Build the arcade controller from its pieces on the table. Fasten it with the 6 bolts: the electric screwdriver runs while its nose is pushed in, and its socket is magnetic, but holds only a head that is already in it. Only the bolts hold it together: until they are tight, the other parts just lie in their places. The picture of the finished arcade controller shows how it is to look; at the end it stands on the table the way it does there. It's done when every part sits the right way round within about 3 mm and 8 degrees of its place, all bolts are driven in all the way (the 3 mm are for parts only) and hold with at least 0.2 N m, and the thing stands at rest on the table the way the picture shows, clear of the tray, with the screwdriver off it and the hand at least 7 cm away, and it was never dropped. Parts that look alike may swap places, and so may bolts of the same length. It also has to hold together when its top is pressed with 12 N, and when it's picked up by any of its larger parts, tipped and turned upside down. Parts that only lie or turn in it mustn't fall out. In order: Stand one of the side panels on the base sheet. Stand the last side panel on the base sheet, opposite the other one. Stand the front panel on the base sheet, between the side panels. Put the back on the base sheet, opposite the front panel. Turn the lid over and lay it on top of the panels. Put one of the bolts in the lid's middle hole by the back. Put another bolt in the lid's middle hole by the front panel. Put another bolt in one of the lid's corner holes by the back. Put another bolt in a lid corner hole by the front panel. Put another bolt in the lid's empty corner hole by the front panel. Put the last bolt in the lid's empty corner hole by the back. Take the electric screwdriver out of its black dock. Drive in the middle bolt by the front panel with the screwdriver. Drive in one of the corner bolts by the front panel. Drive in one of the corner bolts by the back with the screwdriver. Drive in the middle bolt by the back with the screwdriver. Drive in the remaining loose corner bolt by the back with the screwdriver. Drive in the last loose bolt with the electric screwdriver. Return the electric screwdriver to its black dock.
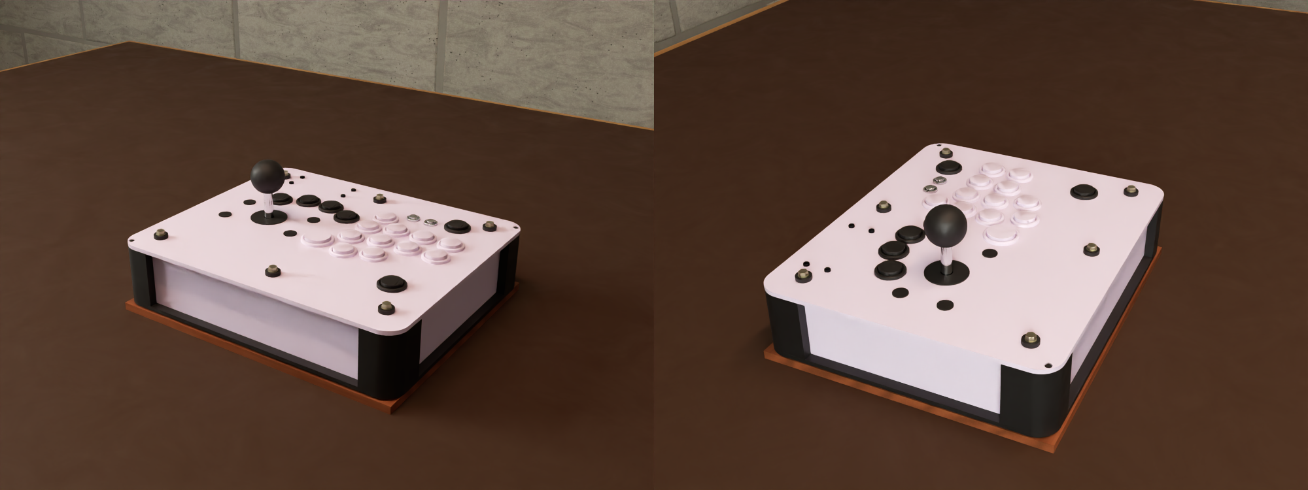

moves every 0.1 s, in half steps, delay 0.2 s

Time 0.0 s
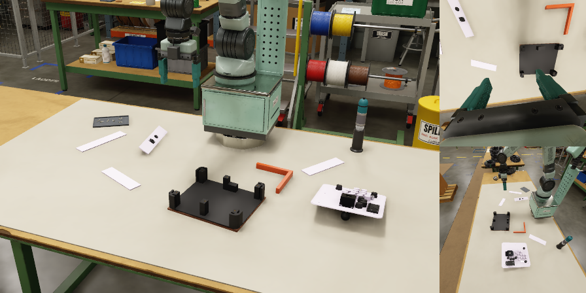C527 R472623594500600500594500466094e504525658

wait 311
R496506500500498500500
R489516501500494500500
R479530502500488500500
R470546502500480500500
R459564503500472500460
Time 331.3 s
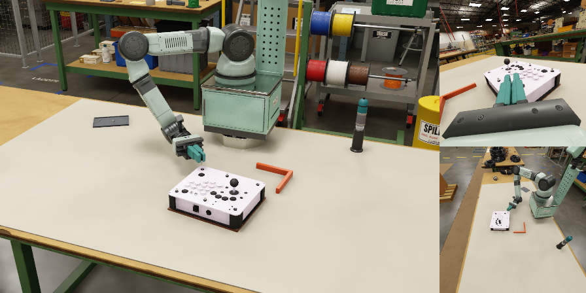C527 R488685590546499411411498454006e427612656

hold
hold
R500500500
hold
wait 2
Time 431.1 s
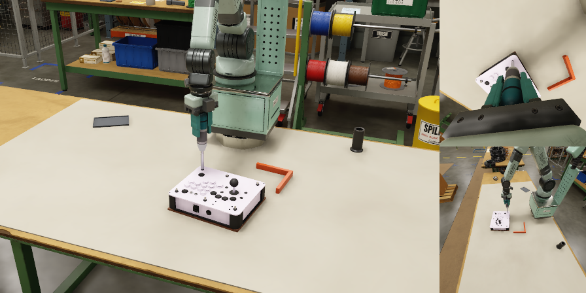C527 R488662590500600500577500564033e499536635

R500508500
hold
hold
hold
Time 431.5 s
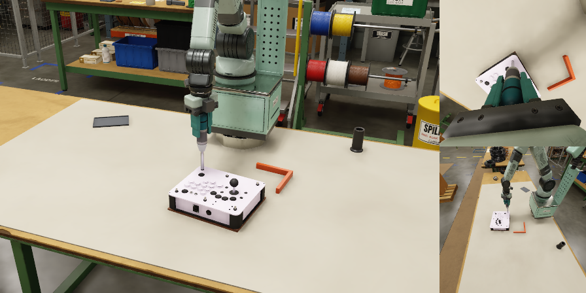C527 R487662590500600500577500564033e498536635

hold
hold
hold
hold
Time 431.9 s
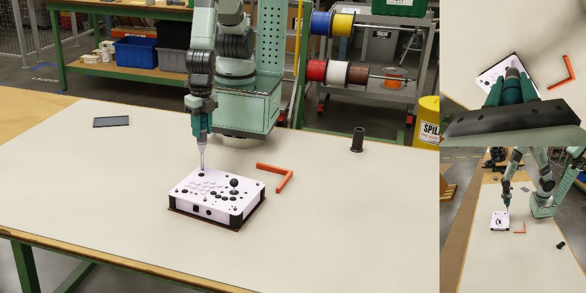C527 R487662590500600500577500564033e498536635

hold
hold
hold
hold
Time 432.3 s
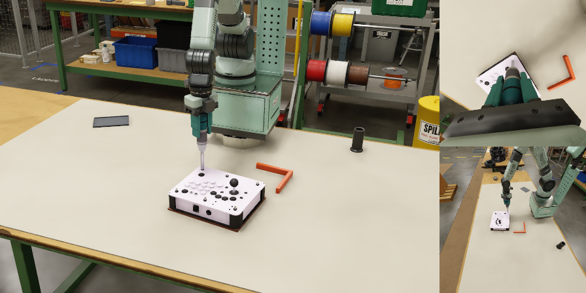C527 R487662590500600500577500564033e498536635

hold
hold
hold
hold
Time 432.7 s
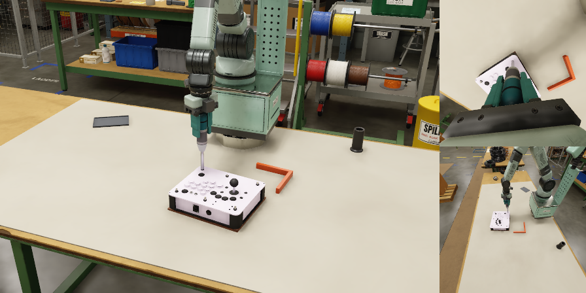C527 R487662590500600500577500564033e498536635

hold
R499502498
R499496498
R499490498
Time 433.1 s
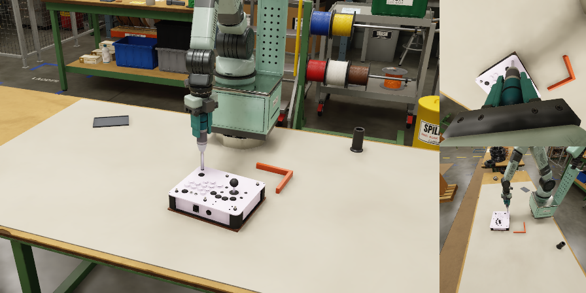C527 R487662590500600500577500564033e498536635

R498484496
R496474488498502501500
R490472476
R483480462
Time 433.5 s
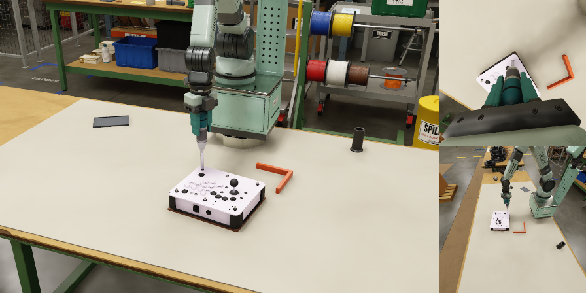C527 R487660590500600500577500564033e499535636

R473488447500502500500
R463492429
R458496418500502500500
R458502418500502500500
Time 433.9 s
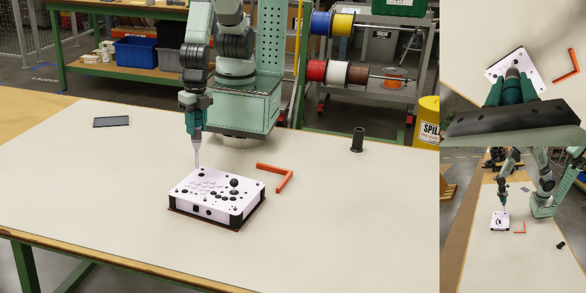C527 R483656580500600500578500563033e498536634

R461506424498504501500
R466506434
R476506449500502500500
R482508464
